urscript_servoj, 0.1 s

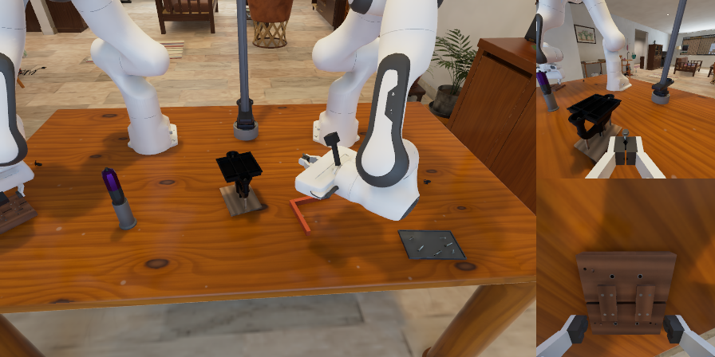R joints -19 25 -21 137 24 21 -107, 418 -695 52, 0 0 -100, 73 -68 0, 80. L joints -2 33 6 117 51 107 25, 446 157 182, -70 -71 0, -71 70 0, 2. Camera 1118 3 669, -78 6 -63, 7 100 1
servoj([-0.3304, 0.4311, -0.3620, 2.3939, 0.4229, 0.3667, -1.8749]) # right
rq_move(0) # right
servoj([-0.0306, 0.5819, 0.0982, 2.0361, 0.8946, 1.8724, 0.4317]) # left
rq_move(250) # left

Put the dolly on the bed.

servoj([-0.3362, 0.4392, -0.3548, 2.3914, 0.4289, 0.3610, -1.8795]) # right
rq_move(255) # left
